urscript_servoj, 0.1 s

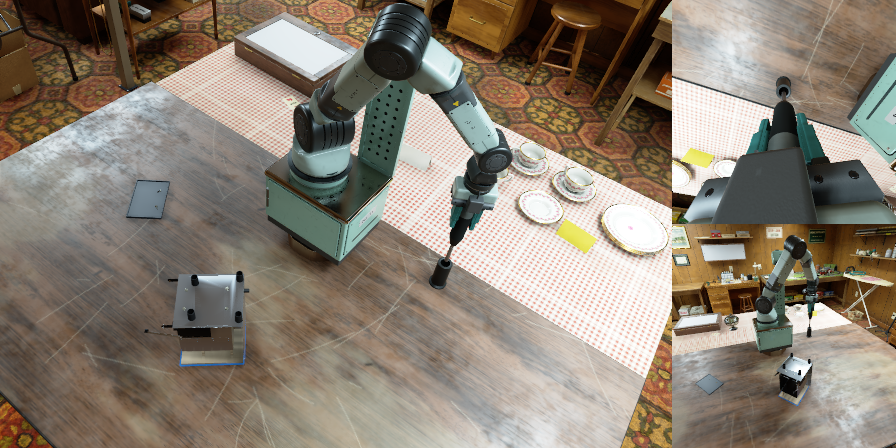R joints -62 27 48 124 -30 41 100, -78 341 250, 0 0 -100, 50 -87 0, 35. Camera 862 542 1198, -58 -33 -75, -59 80 10
servoj([-1.0861, 0.4643, 0.8326, 2.1683, -0.5276, 0.7202, 1.7535])
rq_move(160)

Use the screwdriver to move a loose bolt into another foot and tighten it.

servoj([-1.0332, 0.4386, 0.8954, 2.1533, -0.4977, 0.7686, 1.7297])
rq_move(254)
